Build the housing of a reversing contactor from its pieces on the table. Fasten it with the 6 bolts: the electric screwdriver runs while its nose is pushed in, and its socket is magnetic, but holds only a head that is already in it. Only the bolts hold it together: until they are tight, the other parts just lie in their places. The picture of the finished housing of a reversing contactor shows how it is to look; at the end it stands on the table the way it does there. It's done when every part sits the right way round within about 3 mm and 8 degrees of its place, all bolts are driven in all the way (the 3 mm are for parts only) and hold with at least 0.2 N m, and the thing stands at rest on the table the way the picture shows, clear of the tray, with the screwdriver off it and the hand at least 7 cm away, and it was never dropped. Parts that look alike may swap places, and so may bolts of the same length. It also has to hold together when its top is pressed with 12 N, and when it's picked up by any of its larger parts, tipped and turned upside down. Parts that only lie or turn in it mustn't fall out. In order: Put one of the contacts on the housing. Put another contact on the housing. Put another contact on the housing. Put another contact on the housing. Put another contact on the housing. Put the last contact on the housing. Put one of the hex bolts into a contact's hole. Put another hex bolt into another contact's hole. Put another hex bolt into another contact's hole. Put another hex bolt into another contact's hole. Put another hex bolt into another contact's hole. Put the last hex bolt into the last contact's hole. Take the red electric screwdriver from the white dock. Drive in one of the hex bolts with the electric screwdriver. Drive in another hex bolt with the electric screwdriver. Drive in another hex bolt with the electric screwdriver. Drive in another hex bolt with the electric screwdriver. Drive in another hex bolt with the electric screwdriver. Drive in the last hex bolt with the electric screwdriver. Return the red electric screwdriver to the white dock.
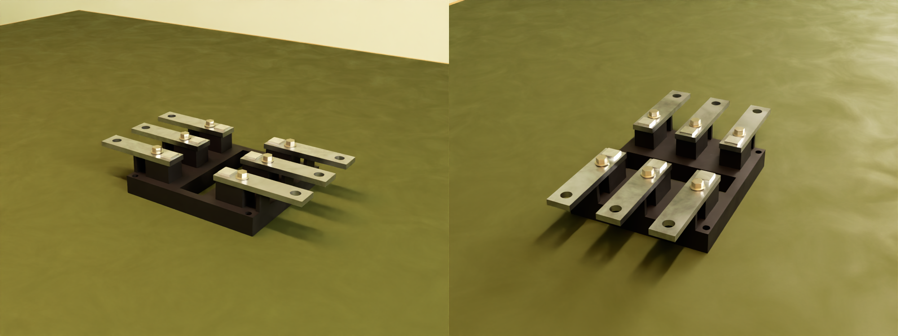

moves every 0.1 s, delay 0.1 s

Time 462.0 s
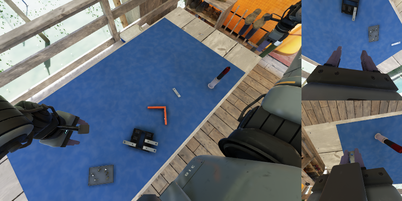C569 R665641392502600501432502427019e615548326 L433617264499600500475500403059e407524199 E457569

R501487500e503483503 L500487500e489480509
R500494500e503489503 L500493499e490487508
R500498500 Le491493506
hold
hold
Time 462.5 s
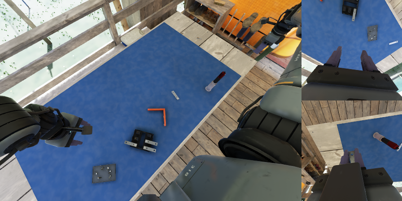C569 R663647390501600500432501427019e613553324 L430623262499600500475500403059e402528198 E457569

L500500500
hold
hold
hold
hold
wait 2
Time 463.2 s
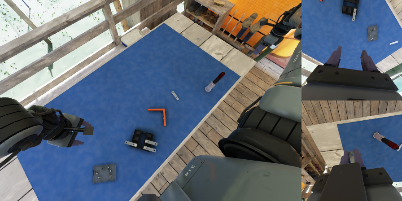C569 R663649390501600501432501427019e613555324 L430625262499600500475500403059e402530198 E457569

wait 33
R498500500 L500500500500500500494
R496500498
R489500493 L502502500501498499491
R477500484 L504504499503496497500
R466499476 L506506499504495495500
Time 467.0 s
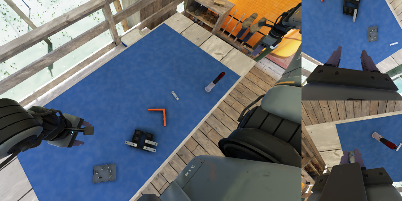C569 R659649388502600501432502427019e612551324 L431626262500600501477501403056e401531198 E457569

R459500472 L508509498505493493500
R457500470 L509510498506492492500
R456498468 L510510498507491491500
R456497468 L509510498507491491500
R455498470 L509511497506491491500
